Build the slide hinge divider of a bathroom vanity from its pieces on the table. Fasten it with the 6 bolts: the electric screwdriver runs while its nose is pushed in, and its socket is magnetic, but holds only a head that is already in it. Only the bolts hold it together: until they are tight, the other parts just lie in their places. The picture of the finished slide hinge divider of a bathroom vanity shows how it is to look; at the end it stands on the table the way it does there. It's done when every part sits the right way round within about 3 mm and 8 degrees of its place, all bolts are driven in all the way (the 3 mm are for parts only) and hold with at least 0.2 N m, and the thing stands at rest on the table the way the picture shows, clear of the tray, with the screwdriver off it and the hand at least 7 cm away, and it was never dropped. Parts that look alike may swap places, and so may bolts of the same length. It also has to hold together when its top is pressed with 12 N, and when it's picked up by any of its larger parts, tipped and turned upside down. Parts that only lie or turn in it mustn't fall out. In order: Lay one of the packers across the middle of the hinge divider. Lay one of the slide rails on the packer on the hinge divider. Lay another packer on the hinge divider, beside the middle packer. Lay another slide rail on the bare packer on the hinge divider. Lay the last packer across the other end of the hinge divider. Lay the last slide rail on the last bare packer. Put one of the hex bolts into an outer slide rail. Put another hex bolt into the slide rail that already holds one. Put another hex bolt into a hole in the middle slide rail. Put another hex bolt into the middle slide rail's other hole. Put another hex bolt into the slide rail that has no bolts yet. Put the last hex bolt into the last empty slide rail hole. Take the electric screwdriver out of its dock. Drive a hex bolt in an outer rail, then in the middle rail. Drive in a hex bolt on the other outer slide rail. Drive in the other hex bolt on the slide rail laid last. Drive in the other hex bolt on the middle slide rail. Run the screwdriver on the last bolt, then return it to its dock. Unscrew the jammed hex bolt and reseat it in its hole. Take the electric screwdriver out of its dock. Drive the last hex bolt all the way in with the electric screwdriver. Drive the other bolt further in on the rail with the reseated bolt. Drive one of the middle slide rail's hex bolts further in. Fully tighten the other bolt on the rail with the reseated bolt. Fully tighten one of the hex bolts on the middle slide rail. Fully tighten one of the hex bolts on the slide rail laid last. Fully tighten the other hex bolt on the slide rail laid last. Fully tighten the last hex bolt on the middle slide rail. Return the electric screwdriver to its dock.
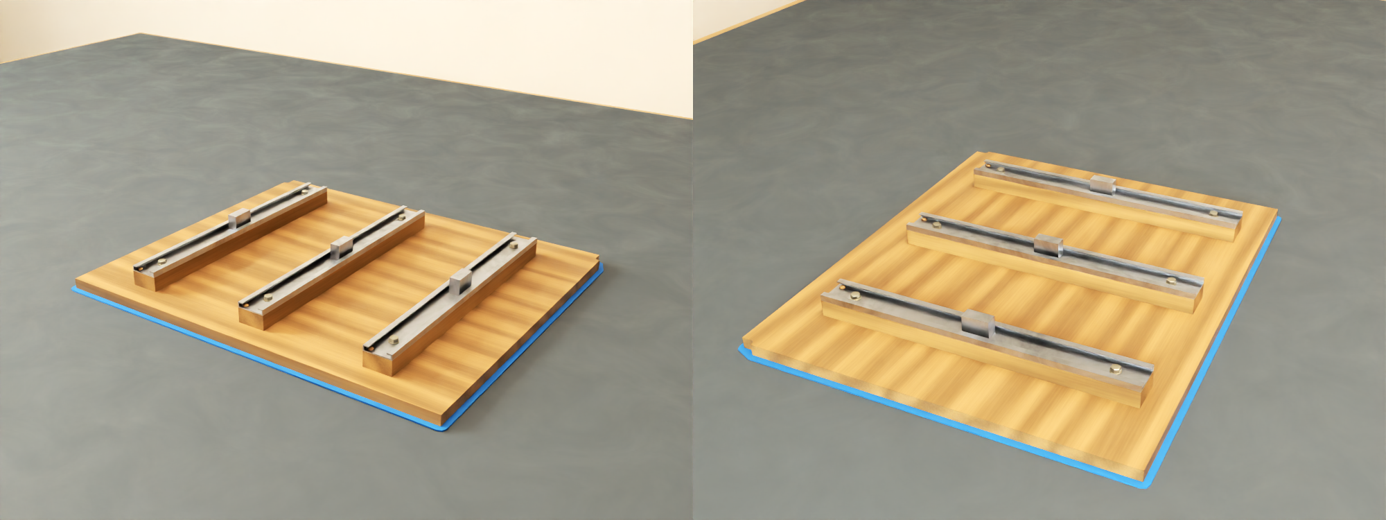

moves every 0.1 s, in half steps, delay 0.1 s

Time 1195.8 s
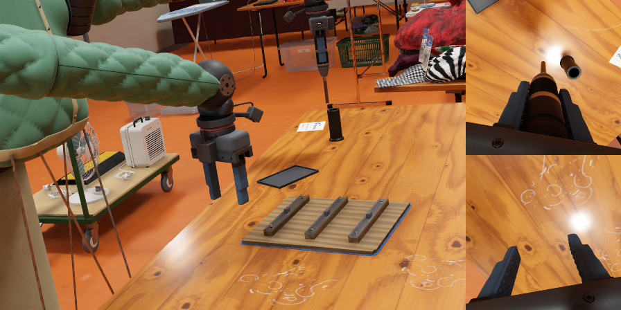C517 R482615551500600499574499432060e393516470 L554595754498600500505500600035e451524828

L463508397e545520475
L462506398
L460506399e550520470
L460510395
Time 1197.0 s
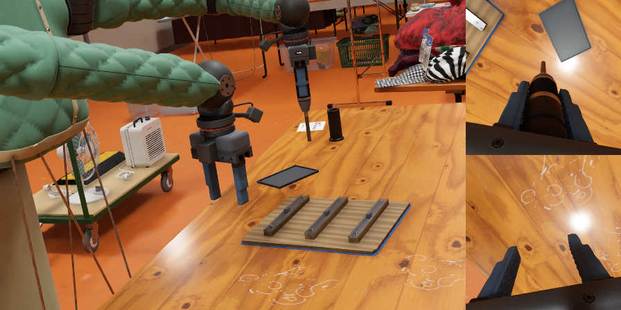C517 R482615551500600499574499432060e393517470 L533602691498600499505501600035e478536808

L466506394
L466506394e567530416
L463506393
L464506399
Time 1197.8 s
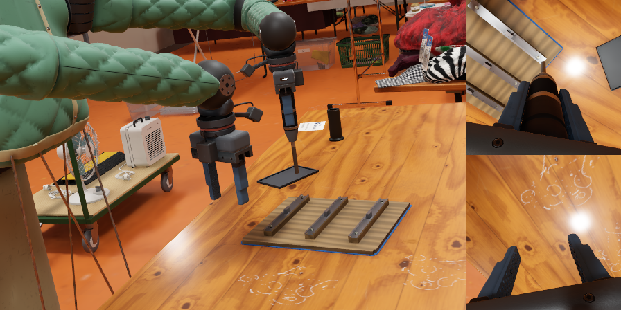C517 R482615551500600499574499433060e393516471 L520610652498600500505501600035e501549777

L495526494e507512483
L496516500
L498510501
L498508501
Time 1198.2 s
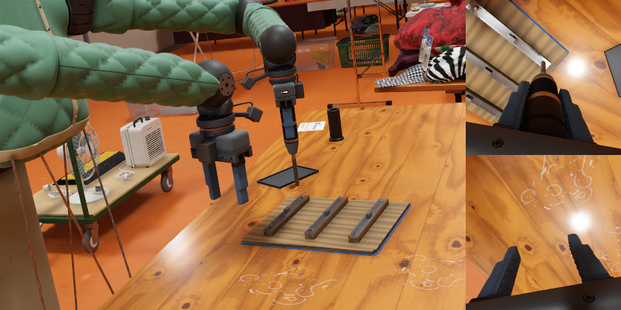C517 R482614551500600499574499432060e393516471 L519617650498600499505501600035e502553774

L498506501
hold
hold
hold
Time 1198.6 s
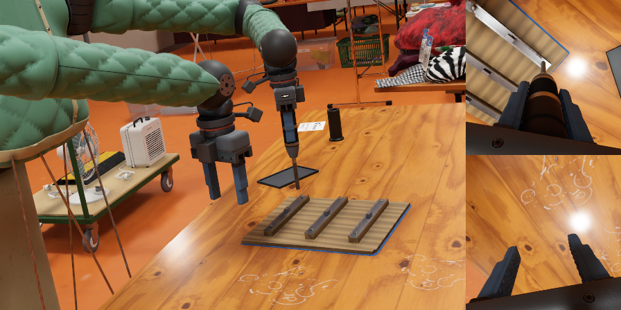C517 R482615551500600499574499432060e393516471 L520618650498600499505501600035e502553774

hold
hold
L497496499
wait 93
L500498500
L502502499
L504504498
L504504498
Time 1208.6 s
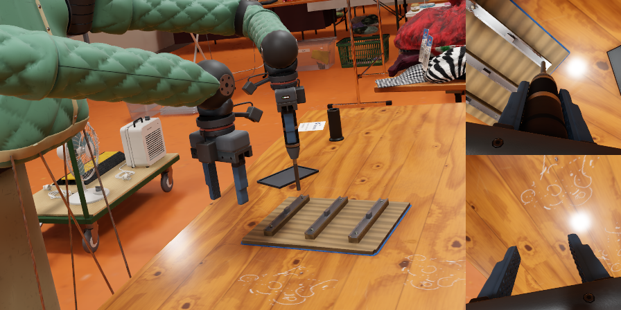C517 R482615551500600499574499432060e393516471 L520619650498600499505501600035e502554774

L503504496
L501504497
L499504498
L497506499
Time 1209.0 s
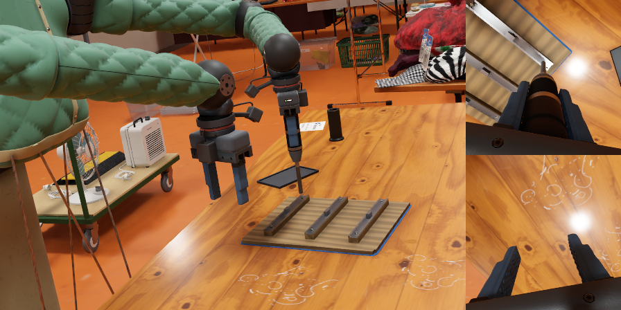C517 R482615551500600499574499432060e393516471 L521621649498600499505501600035e502554773

L497504499
L498502501
L498500501
L498502501
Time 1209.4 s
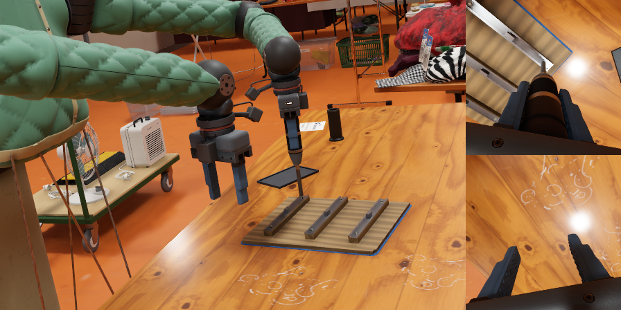C517 R482614551500600499574499432060e393516471 L521623649498600499505501600035e502555773

L500504500
L500506500
hold
L497504499
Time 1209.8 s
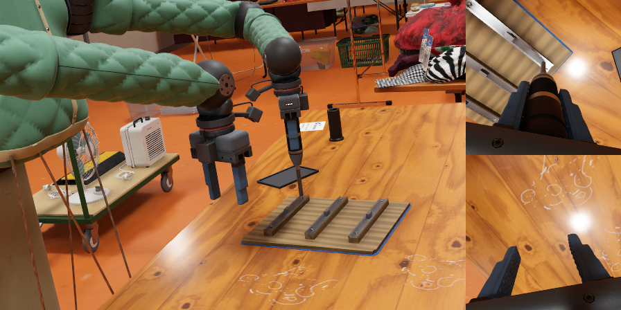C517 R482615551500600499574499432060e393516471 L521623649498600499505501600035e502555773

L497504499
hold
L499504498
hold
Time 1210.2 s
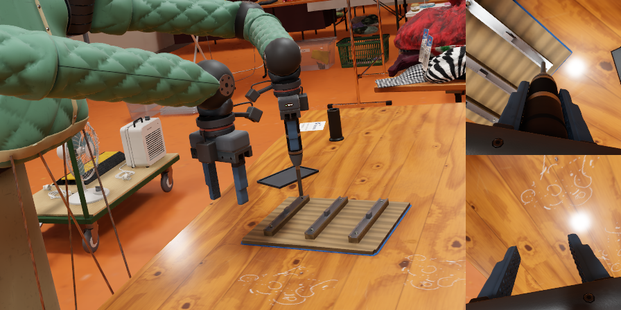C517 R482615551500600499574499432060e393516471 L521623649498600500505500600035e502555773

L498506501
L498504501
hold
hold
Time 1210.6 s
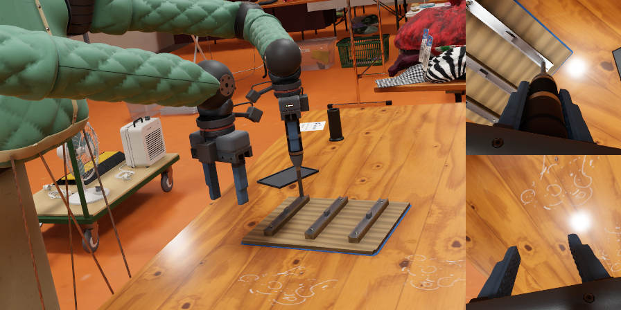C517 R482615551500600499574499432060e393516471 L521624649498600500505501600035e502556773

hold
hold
hold
L497502499
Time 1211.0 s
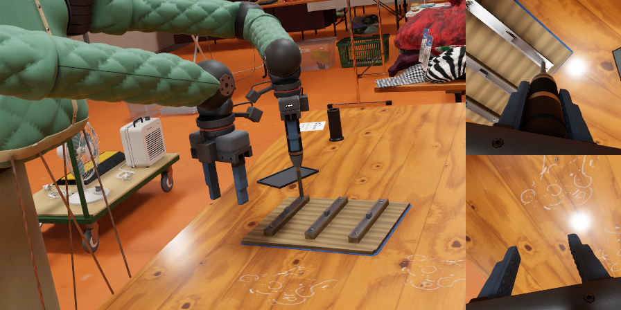C517 R482615551500600499574499432060e393516471 L521624649498600500505501600035e502556773

hold
hold
L497502499
hold
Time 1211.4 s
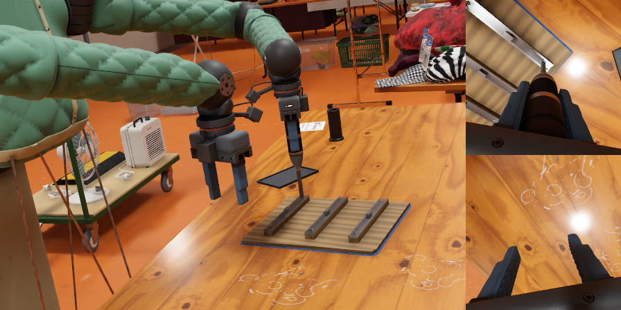C517 R482615551500600499574499432060e393516471 L521624649499600500505500600035e502556773

L497504499
hold
hold
hold
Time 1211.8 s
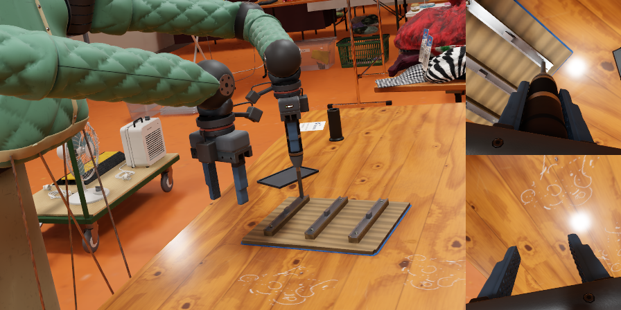C517 R482615551500600499574499432060e393516471 L521624649499600500505500600035e502556773

hold
hold
hold
L497502499
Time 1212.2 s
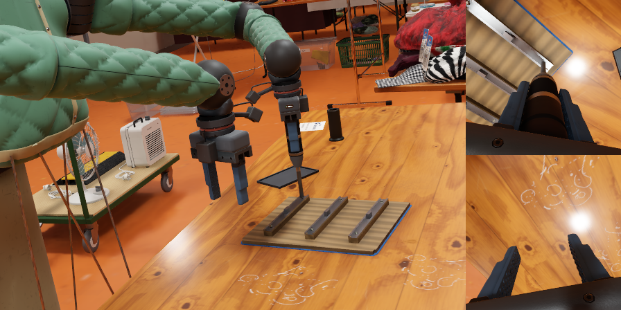C517 R482615551500600499574499432060e393516471 L521624649499600500505500600035e502556773

hold
hold
L497504499
hold
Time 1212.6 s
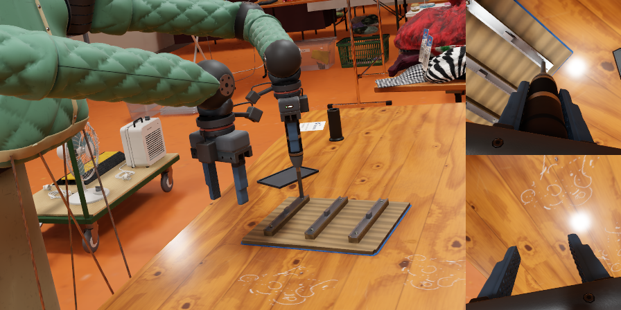C517 R482615551500600499574499432060e393516471 L521625649499600500505500600035e502556773

hold
hold
L497504499
hold
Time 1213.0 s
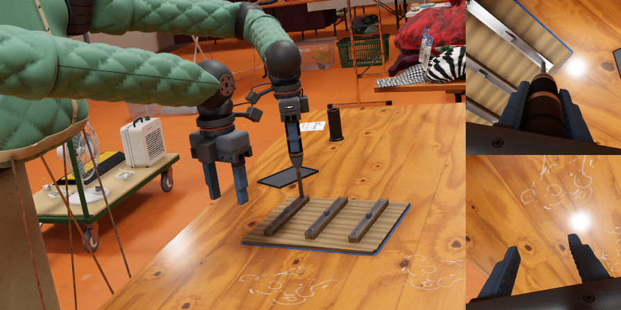C517 R482615551500600499574499432060e393516471 L521625649499600500505500600035e502556773

hold
hold
hold
hold
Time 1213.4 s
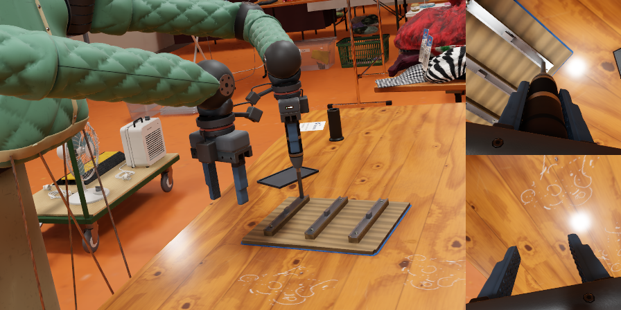C517 R482615551500600499574499432060e393516471 L521625649499600500505500600035e502556773

hold
hold
L498504501
hold
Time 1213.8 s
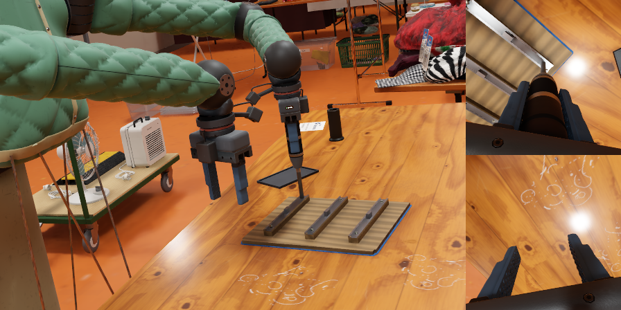C517 R482615551500600499574499432060e393516471 L521625649499600500505500600035e502556773

hold
hold
hold
hold
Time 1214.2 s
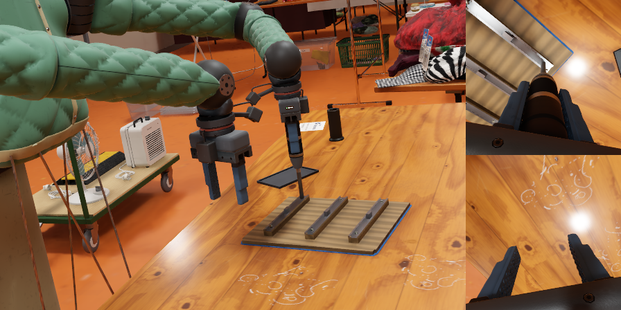C517 R482615551500600499574499432060e393516471 L521625649498600499505501600035e502556773

hold
hold
hold
hold
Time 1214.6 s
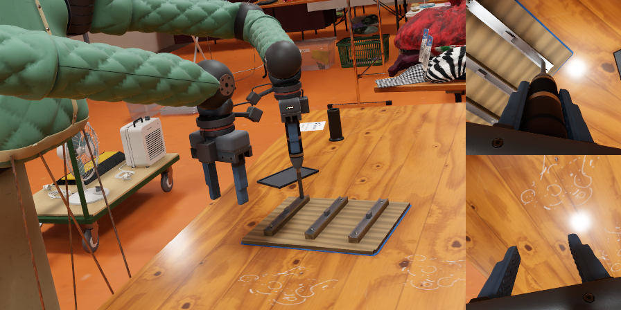C517 R482615551500600499574499432060e393516471 L521625649498600499503501600035e502556773

hold
hold
hold
L497496499
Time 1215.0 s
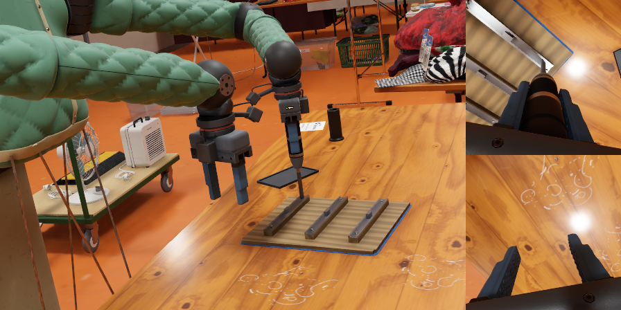C517 R482615551500600499574499432060e393516471 L521625649498600499505501600035e502556773

L497482499
L495468494
L488450481
L474452462
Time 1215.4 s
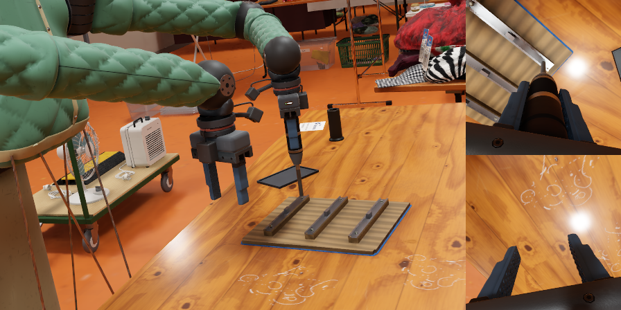C517 R482615551500600499574499432060e393516471 L521621648498600499505501600035e502555773

L456472435e533508434
L447490417
L447496413
L448496416
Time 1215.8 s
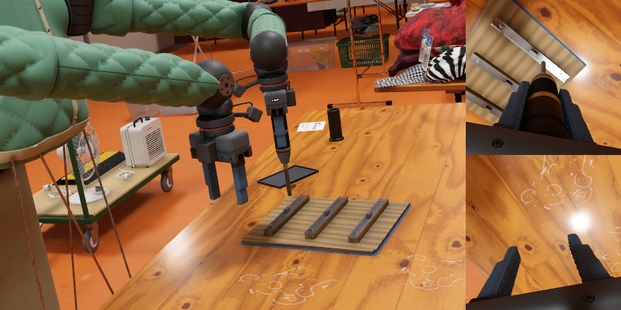C517 R482615551500600499574499432060e393516471 L511617632499600499505501600035e509557758

L448496421
L454496431
L458494440
L468494456
